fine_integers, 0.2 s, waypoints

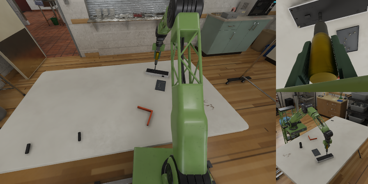R 977 42 193, -13 4 -99, -23 -97 -1, 35. Base. Head 2 48. Camera 19 197 747, 67 2 -74, 3 -100 0
97674,4156,19269,-30845,3646,2056,3450,0,0,0,336,8361

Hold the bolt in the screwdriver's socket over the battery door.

97573,4154,19268,-30844,3637,2052,2460,1,2,-2,341,8361
